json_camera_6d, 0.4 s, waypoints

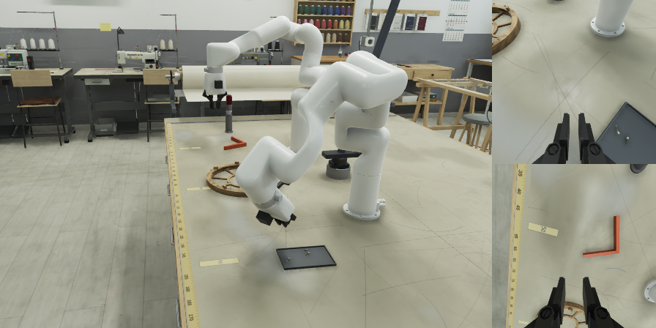R -150 -292 1928, -2 94 35, 89 -14 43, 24. L 106 161 1171, 37 51 78, 82 23 -53, 12. Camera 645, 2 -93 -35
{"right": {"position": [-0.150, -0.292, 1.928], "rotation": [-0.450, -0.324, 0.832, 0.893, -0.138, 0.429], "gripper": 0.024}, "left": {"position": [0.106, 0.161, 1.171], "rotation": [0.447, -0.830, 0.333, 0.817, 0.226, -0.531], "gripper": 0.012}}

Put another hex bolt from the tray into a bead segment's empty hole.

{"right": {"position": [-0.150, -0.292, 1.928], "rotation": [-0.450, -0.324, 0.832, 0.893, -0.138, 0.429], "gripper": 0.024}, "left": {"position": [0.165, 0.206, 1.127], "rotation": [0.303, -0.935, 0.187, 0.872, 0.193, -0.450], "gripper": 0.012}}
